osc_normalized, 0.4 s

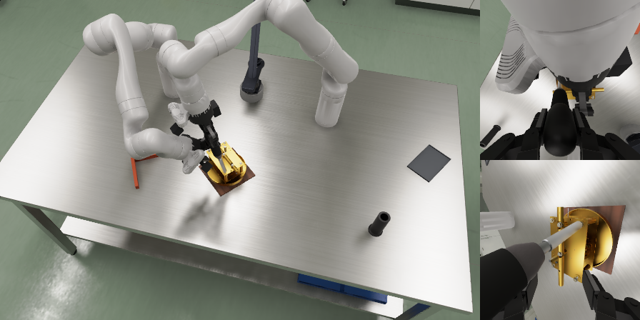R 436 -42 159, -55 37 -75, 56 -50 -66, 60. L 467 -20 288, -3 18 -98, -74 -67 -10, 34. Camera 1139 258 1235, -54 -15 -83, -25 97 -1

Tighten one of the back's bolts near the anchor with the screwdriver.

[0.000, 0.000, 0.000, 0.000, 0.000, 0.000, -0.41, 0.000, -0.001, 0.002, -0.007, 0.057, -0.300, 0.44]
